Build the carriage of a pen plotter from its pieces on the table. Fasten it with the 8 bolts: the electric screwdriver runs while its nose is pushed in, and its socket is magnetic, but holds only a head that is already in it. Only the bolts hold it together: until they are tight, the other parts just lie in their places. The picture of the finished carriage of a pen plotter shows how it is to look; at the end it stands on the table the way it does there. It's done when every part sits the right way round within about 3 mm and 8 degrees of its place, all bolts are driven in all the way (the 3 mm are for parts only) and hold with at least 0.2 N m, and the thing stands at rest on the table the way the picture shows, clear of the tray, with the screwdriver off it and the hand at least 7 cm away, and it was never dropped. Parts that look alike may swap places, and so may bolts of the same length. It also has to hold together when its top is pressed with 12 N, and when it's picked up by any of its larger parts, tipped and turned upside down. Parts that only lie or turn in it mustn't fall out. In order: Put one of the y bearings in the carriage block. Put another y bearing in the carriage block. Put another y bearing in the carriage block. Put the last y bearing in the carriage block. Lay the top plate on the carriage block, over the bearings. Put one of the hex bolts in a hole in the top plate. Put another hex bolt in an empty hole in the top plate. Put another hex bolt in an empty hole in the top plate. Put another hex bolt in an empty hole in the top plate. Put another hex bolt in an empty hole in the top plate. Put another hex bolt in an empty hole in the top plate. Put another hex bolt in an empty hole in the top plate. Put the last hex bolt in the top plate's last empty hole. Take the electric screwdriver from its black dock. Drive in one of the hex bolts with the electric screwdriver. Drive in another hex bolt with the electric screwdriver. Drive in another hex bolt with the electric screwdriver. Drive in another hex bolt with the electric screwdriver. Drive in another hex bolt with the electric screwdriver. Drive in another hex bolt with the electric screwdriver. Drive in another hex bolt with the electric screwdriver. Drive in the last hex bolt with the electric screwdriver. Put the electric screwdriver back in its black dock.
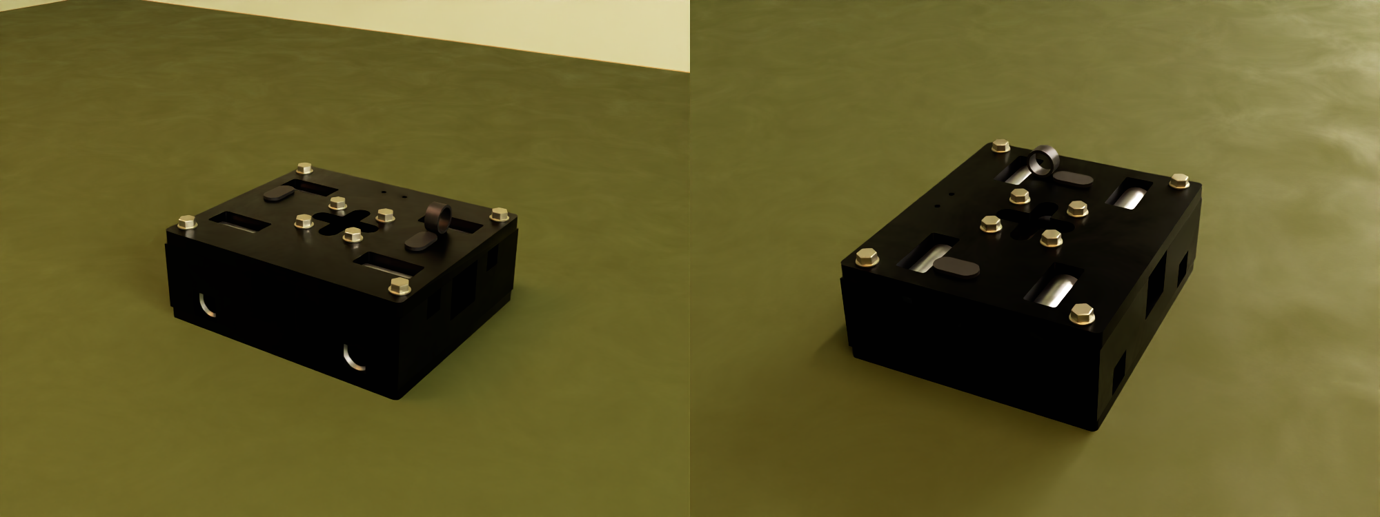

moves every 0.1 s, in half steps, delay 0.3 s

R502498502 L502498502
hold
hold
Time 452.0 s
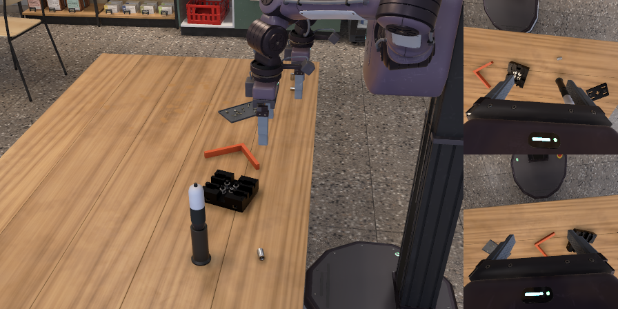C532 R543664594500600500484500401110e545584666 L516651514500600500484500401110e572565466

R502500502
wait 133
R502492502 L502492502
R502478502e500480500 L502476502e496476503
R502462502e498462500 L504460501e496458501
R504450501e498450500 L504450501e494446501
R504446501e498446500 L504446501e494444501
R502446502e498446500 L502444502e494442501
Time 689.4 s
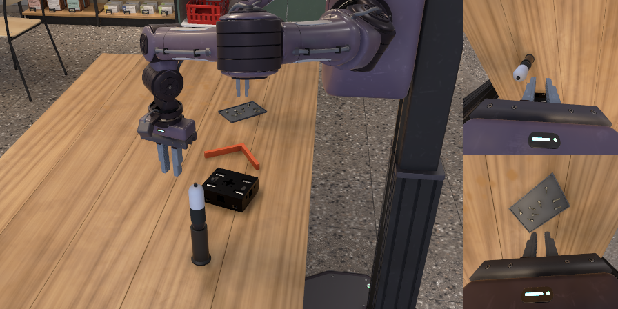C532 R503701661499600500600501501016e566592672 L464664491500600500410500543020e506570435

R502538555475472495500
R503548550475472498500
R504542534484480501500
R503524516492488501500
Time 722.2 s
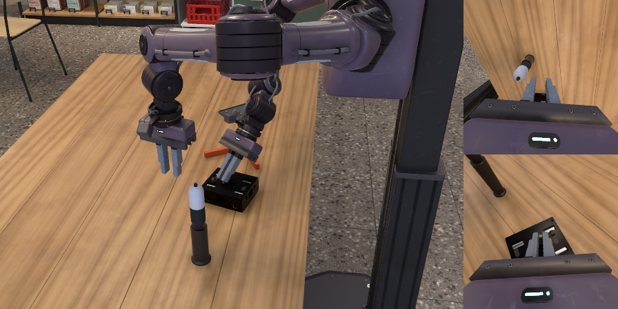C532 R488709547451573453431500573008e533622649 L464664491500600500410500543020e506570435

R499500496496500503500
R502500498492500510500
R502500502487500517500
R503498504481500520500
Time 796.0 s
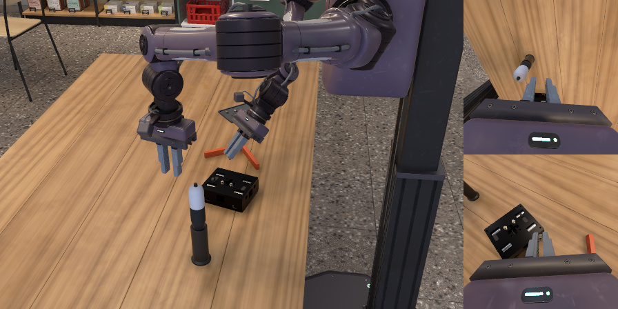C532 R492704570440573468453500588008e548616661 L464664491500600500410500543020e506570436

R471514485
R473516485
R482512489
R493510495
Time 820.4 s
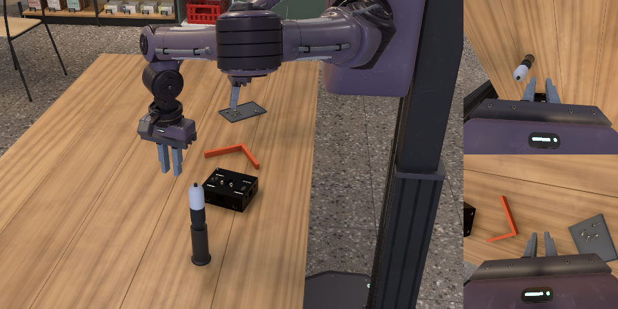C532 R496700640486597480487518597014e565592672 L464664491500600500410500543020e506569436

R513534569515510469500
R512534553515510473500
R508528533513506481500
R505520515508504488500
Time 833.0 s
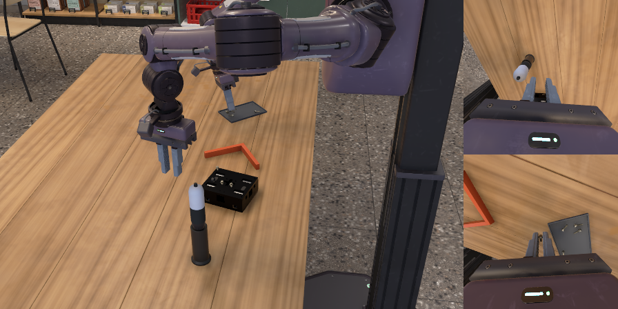C532 R493708649520596481473524593008e539596662 L464664491500600500410500543020e506569436

R477480411477468517500
R481482410477466517500
R481484410479466516500
R479484408479468516500e472500483
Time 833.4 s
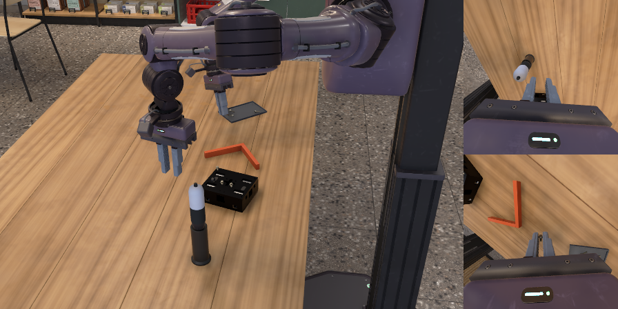C532 R488703630515594469447534578008e539595662 L464664491500600500410500543020e506569436

R479486408479470518500
R481486410479470518500
R483488410479468518500
R485492409479468520500
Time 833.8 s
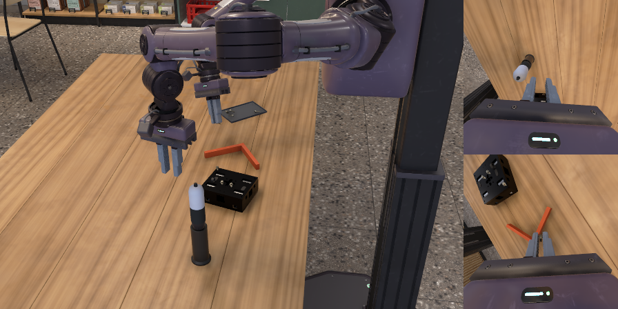C532 R483700610513589457425537555008e535595660 L464664491500600500410500543020e506570435

R483494410477470520500
R483496410477470520500
R485500409479470520500
R489502408480470522500
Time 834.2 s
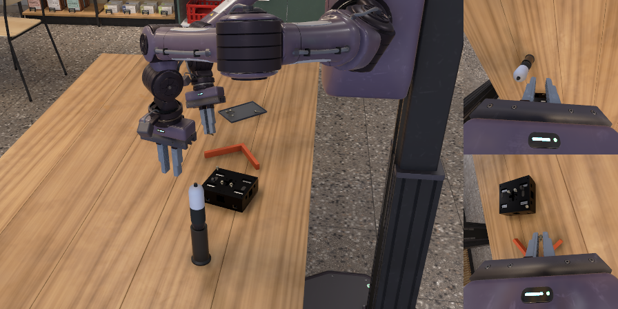C532 R479698590512583446410532529008e529597655 L464664491500600500410500543020e507570435

R490506412482468524500
R493510418484470523500
R497516429488472523500
R500524443491476520500
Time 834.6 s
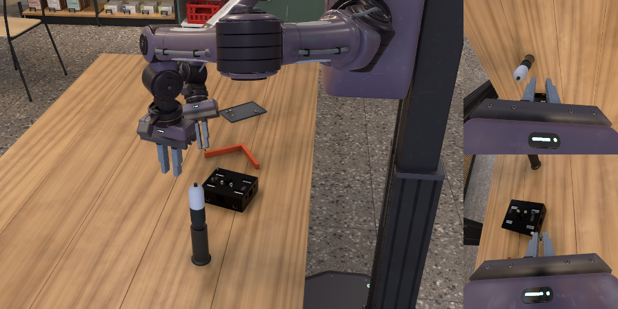C532 R475698570514576437402519502008e522602648 L464664491500600500410500543020e507570435

R499520462495482515500
R500512480498490509500
R501506494499496504500
hold
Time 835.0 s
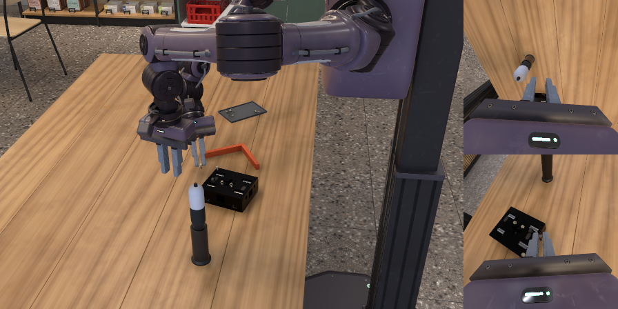C532 R474703555516573434402504480008e516606638 L464664491500600500410500543020e507570435

R504498501
hold
hold
hold
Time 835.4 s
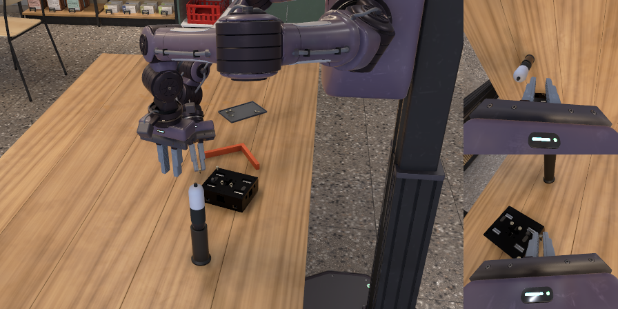C532 R474704553516573433403500477008e514607636 L464664491500600500410500543020e507570435

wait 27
R503500493
R507500480
R509504472
R508510466
R507512470
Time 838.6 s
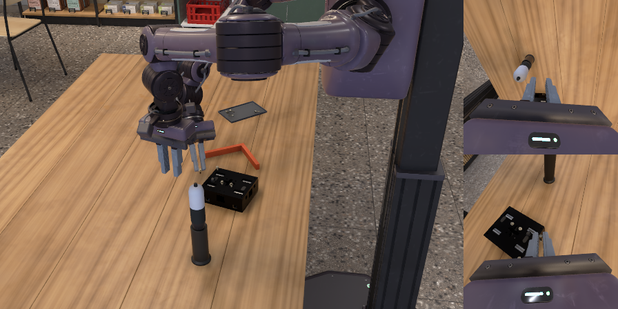C532 R474704552516573433403501477008e514607636 L464664491500600500410500543020e507570435

R507512480
R505510493
R502506500
R502504502
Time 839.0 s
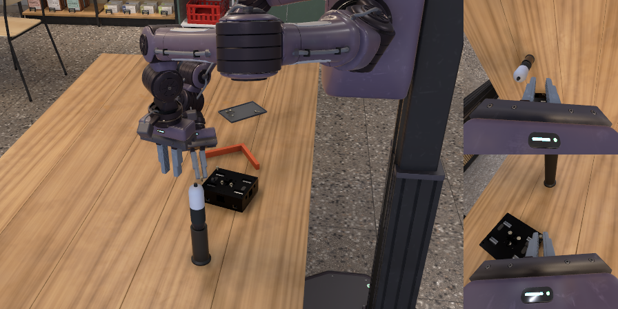C532 R475706545516573434403501477008e513610632 L464664490500600500410500543020e507570435

R504504501
hold
R502500500
R504500497
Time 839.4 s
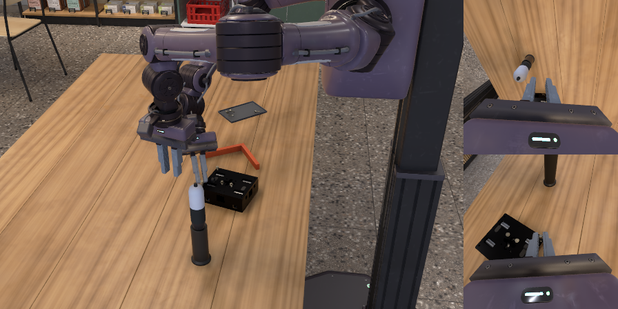C532 R475708544516573433403500477008e513611630 L464664491500600500410500543020e507570435

R504500497
R504498497494500501500
R504496499487500498500
R502498502479500496500
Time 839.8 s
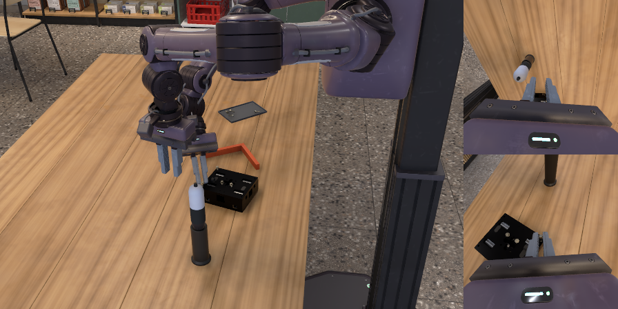C532 R476709544516573434403501477008e513611630 L464664491500600500410500543020e507570435

R502498502472500493500
R501500506470500493500
R501500506470500493500
R499500506475500495500
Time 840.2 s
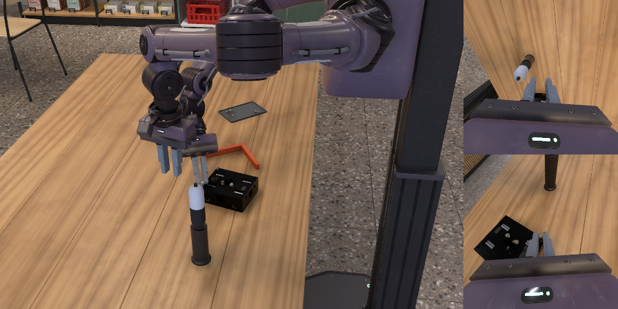C532 R476709544517566427403500477008e514614631 L464664491500600500410500543020e507570435

R501500506479500496500
R501502506487500498500
hold
R501504504
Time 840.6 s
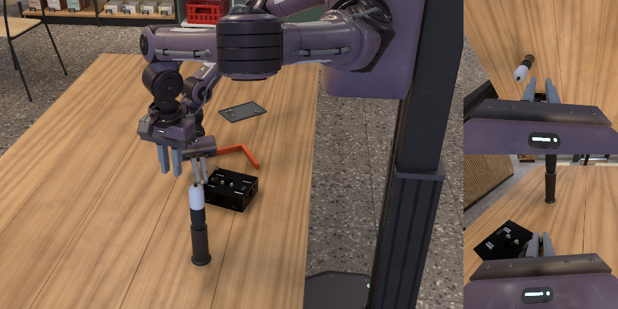C532 R476708544520547414403500477008e517621630 L464664491500600500410500543020e507570435

hold
hold
R502498502
hold
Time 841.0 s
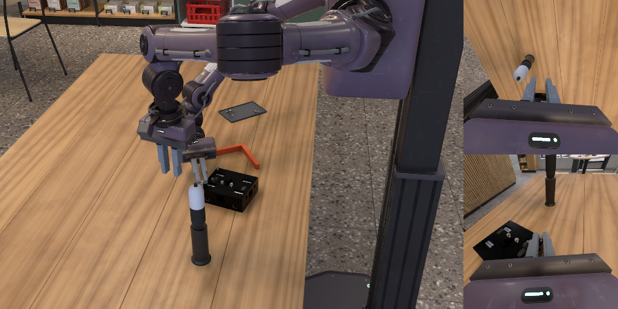C532 R475709545521542412403500477008e518623629 L464664491500600500410500543020e507570435

hold
hold
hold
hold
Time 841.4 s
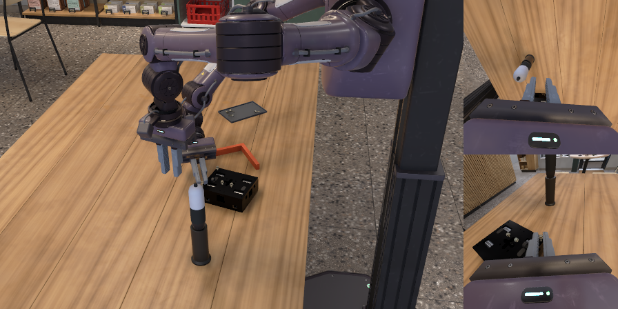C532 R475709545521542412403500477008e518623629 L464664491500600500410500543020e507570435

R502500502
R502500502500500500514
R502500502500500500506
hold
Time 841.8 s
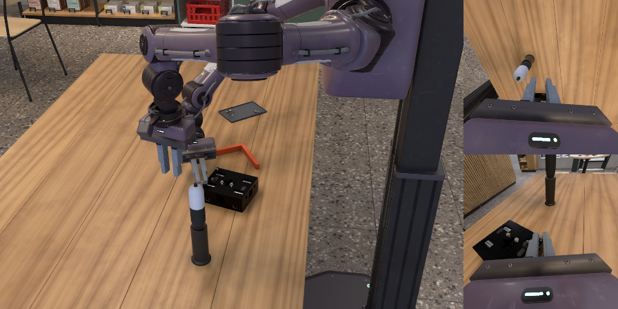C532 R475709545521542412403500477008e518623629 L464664491500600500410500543020e507570435

hold
hold
hold
hold
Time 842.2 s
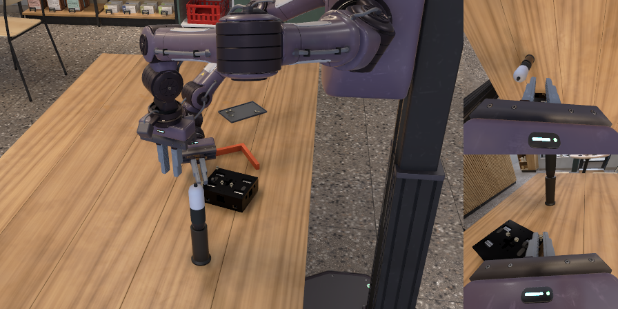C532 R475709545521542412403500477008e518623628 L464664491500600500410500543020e507570435

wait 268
R502496502
R503492504
R501486508
R499476514
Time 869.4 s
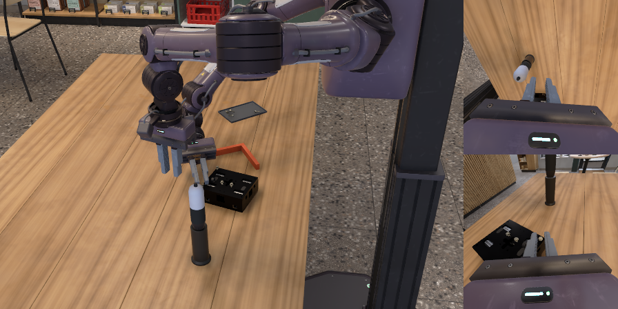C532 R475709545521542412403500477014e518623628 L464664491500600500410500543020e507570435

R500466524503502495500
R506458533507506484500
R512456544514512475500
R524462554518516466500
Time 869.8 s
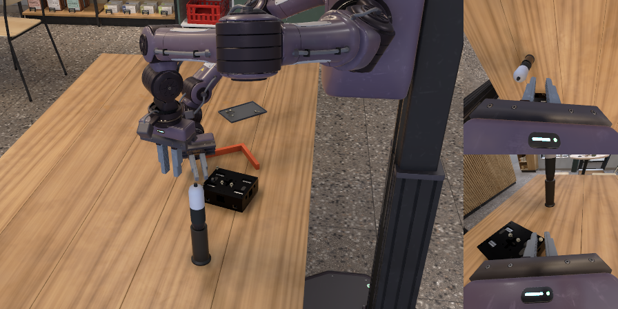C532 R475706547521543412403500477014e518621631 L464664491500600500410500543020e507570435

R536468562521520461500
R541474570521520461500
R543482576519520462500
R542488582519522462500
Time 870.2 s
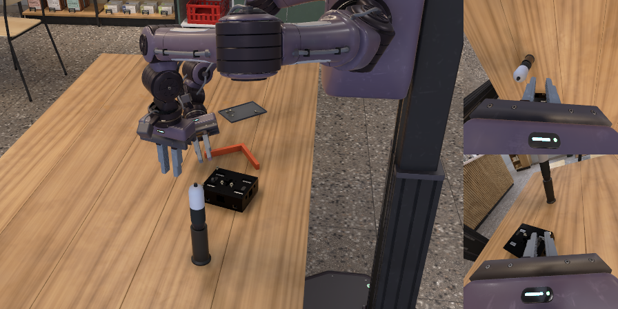C532 R478697558522548415403523489014e521614641 L464664491500600500410500543020e507570435

R538492584522522463500
R534494585522522467500
R532498586522524467500
R529500588523524469500
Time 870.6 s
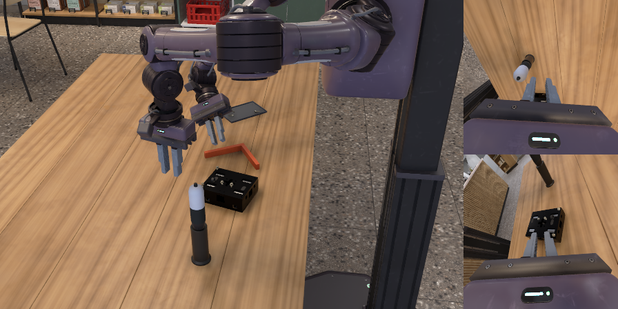C532 R487693575522555420414550511014e530608653 L464664491500600500410500543020e507570435

R525502589525522471500
R522504587525524471500
R518506588525526473500
R517510592528526474500
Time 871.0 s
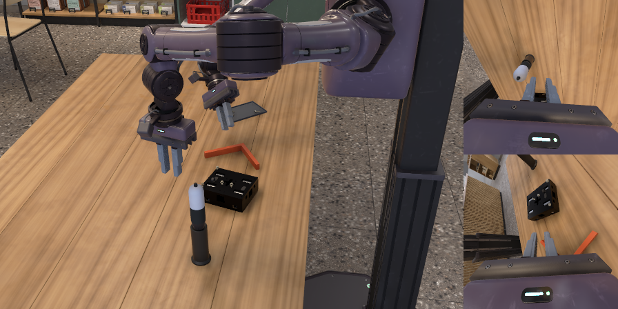C532 R493693594522563426433565535014e538602661 L464664491500600500410500543020e507570435

R513512593530524476500
R511512592530526476500
R506512588531528478500
R506514588531528480500
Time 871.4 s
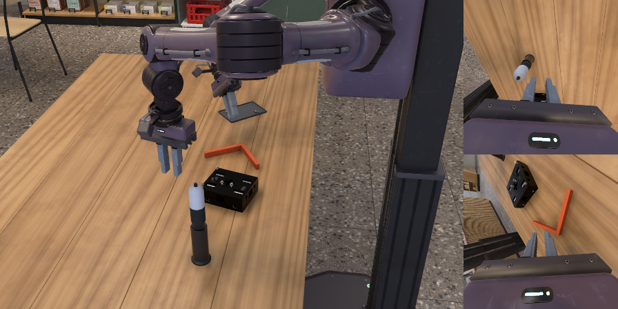C532 R497695612522572434453567557014e544599664 L464664491500600500410500543020e507570435

R504514589533528482500
R501516591534528484500
R501518591534530484500
R503518591536532485500
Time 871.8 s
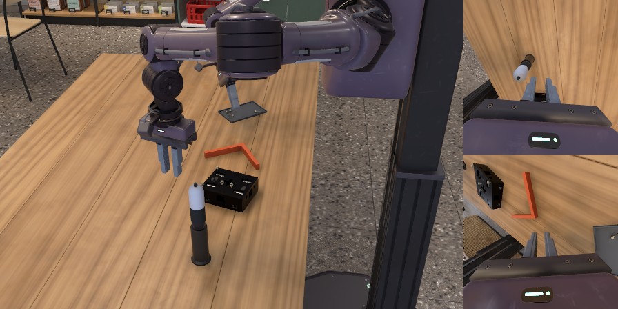C532 R498698635523583449482555581014e545597665 L464664491500600500410500543020e507570435

R502520587536532487500
R501524583537534489500
R500528575535534491500
R499530561533532492500
